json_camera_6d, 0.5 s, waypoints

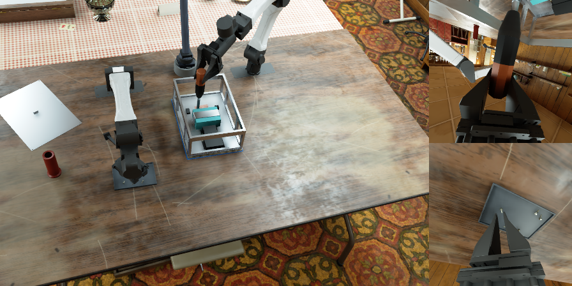R -321 103 1526, -10 62 78, 64 -56 53, 13. L -53 -236 1600, -61 75 -26, 79 52 -33, 34. Camera 2071, 9 -62 -78
{"right": {"position": [-0.321, 0.103, 1.526], "rotation": [-0.764, -0.550, 0.337, 0.637, -0.561, 0.529], "gripper": 0.013}, "left": {"position": [-0.053, -0.236, 1.600], "rotation": [0.111, 0.402, 0.909, 0.786, 0.524, -0.327], "gripper": 0.034}}

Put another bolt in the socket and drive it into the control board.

{"right": {"position": [-0.319, 0.105, 1.526], "rotation": [-0.768, -0.553, 0.323, 0.631, -0.568, 0.529], "gripper": 0.013}, "left": {"position": [-0.053, -0.236, 1.599], "rotation": [0.110, 0.402, 0.909, 0.787, 0.524, -0.327], "gripper": 0.024}}
